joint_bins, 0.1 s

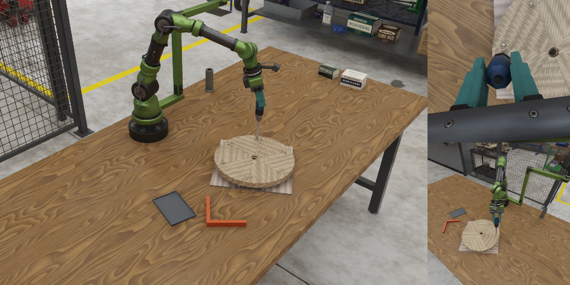R joints -18 16 10 94 -15 62 148, 419 222 221, 22 21 -95, 65 -76 -1, 31. Camera 1272 -1065 1079, -53 63 -57, 76 65 2

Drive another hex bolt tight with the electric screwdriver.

128 128 128 128 128 128 128 0
